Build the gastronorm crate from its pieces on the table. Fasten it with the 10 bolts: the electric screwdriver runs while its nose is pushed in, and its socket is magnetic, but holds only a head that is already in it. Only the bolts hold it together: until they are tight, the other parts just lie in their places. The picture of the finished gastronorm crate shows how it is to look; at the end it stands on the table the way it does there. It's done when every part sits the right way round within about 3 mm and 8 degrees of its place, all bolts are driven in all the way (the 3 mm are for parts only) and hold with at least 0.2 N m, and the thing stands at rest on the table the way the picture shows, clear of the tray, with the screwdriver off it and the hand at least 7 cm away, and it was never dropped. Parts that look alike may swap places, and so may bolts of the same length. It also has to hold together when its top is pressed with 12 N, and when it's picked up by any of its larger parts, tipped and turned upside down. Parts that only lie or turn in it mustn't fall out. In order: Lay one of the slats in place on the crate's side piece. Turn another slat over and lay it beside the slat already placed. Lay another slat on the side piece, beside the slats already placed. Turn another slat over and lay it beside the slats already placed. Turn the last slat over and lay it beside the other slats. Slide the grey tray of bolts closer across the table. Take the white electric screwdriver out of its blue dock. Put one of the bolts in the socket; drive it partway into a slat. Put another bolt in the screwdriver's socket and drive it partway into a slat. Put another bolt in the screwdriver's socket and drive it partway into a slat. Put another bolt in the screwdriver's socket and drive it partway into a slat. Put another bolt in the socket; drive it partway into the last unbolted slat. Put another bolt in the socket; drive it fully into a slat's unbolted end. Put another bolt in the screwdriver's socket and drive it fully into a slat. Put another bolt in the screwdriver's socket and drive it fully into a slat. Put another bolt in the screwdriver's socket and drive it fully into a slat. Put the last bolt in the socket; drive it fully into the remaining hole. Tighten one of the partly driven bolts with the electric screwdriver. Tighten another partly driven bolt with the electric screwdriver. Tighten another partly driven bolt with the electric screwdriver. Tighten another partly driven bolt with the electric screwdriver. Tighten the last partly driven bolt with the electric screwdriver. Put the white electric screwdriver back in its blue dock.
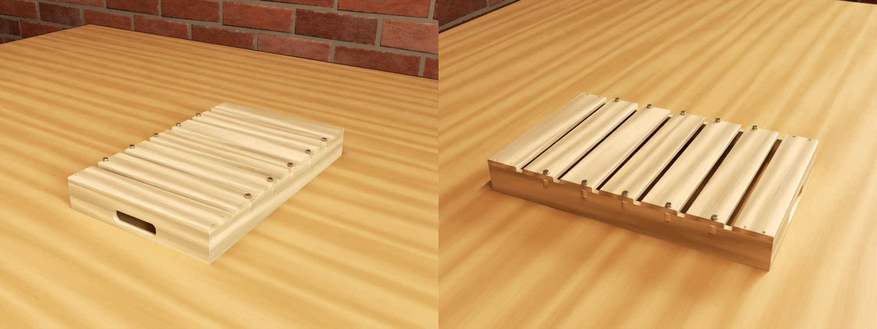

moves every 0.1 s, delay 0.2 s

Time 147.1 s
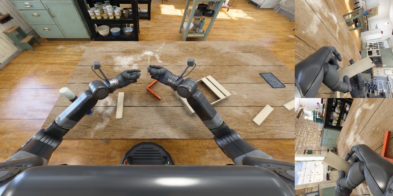C559 R496586349404480518506548588020t517523607i517571607m506545563r490543556l478542551e586617264 L487592346598486510502453412030t515484607i516422607m506456574r490460566l478461560e391608263 E500553

hold
L500499499
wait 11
Rt499508498
hold
hold
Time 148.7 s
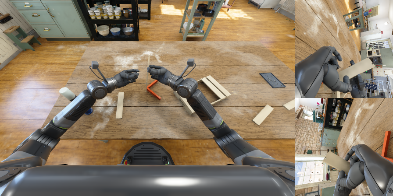C559 R496586349404480518506548588020t517523607i517571607m506545563r490543556l478542551e586617264 L487592346598486510502453412030t515484607i516422607m506456574r490460566l478461560e390607263 E500553

hold
Rt501508497
hold
hold
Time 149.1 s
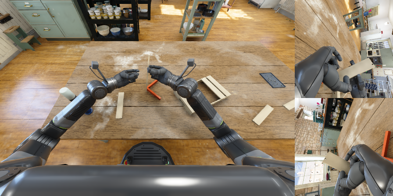C559 R496586349404480518506548588020t516523607i517571607m506545563r490543556l478542551e586617264 L487592346598486510502453412030t515484607i516422607m506456574r490460566l478461560e390607263 E500553

hold
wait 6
R501499500
R506499501499500498500
R513500502498500495500
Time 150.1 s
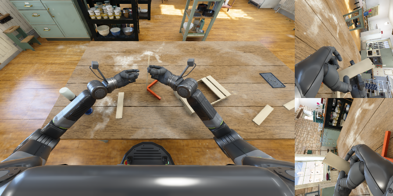C559 R496586349404480518506548588020t516523606i517571607m506545563r490543556l478542551e586617264 L487592346598486510502453412030t515484607i516422607m506456574r490460566l478461560e390607263 E500553

R524502505496500492500
R534505507495499488500
R542506509494499485500e540467507
R545505510493500483500
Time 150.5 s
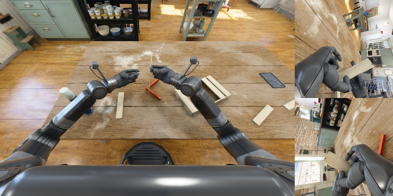C559 R503587351402488518510551586020t516523606i517571607m506545563r490543556l478542551e595611266 L487592346598486510502453412030t515484607i516422607m506456574r490460566l478461560e390607263 E500553

R543503510493501483500
R539502509494501482500
R536502508494502482500t500508498
R534503507494503482500
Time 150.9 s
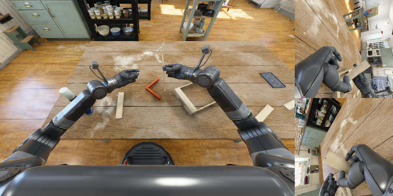C559 R520590355403513518523555580020t516523606i517571607m506545563r490543556l478542551e607598268 L487592346598486510502453412030t515484607i516422607m506456574r490460566l478461560e390607263 E500553

R531504505494504482500
R529504503495505482500
R526504502495505482500
R525505502495506482500
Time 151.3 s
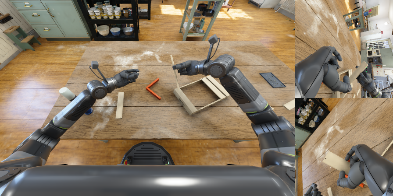C559 R534593358410539520540554574020t516523607i517571607m506545563r490543556l478542551e612590271 L487592346598486510502453412030t515484607i516422607m506456574r490460566l478461560e390607263 E500553

R523506501495506482500
R523506500496506482500
R523506500496506482500
R523507499496507482500e501488507
